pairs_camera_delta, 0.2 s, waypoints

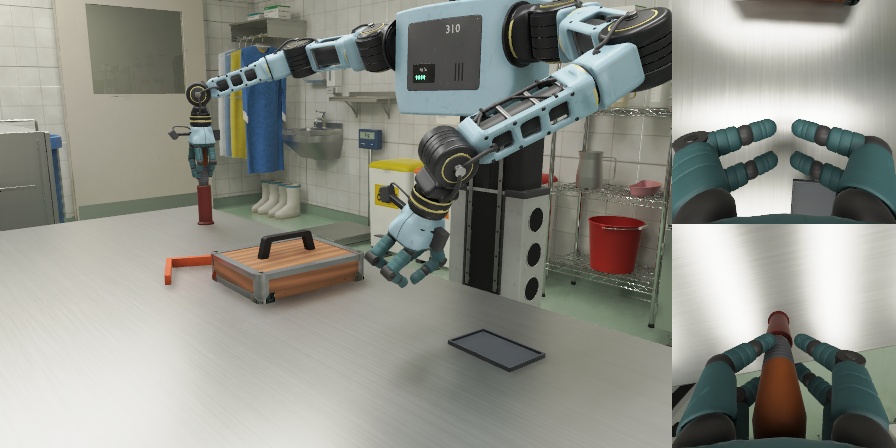R -382 -146 1686, -1 97 25, -48 -22 85, 18, tips 20 -16 130, 19 19 131, -19 17 131, -19 -7 128. L 97 88 918, -26 82 51, 78 -14 62, 12, tips 19 14 109, 19 -14 109, -19 -14 109, -19 14 109. Base. Camera 366, -1 -98 -22

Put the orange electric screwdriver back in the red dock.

R: position x=+1 y=+6 z=-2 rotation rx=-0.4 ry=+10.3 rz=+1.9 grip=+11 thumb thumb_x=-2 thumb_y=-10 thumb_z=+2 index index_x=+0 index_y=+1 index_z=+0 middle middle_x=+0 middle_y=+4 middle_z=+0 ring ring_x=+0 ring_y=-28 ring_z=+4 | L: position x=-1 y=+1 z=-1 rotation rx=+0.1 ry=+0.0 rz=+0.0 grip=-1 thumb thumb_x=+0 thumb_y=+0 thumb_z=+0 index index_x=+0 index_y=+0 index_z=+0 | base forward=+0 left=+0 turn_left=+0.0
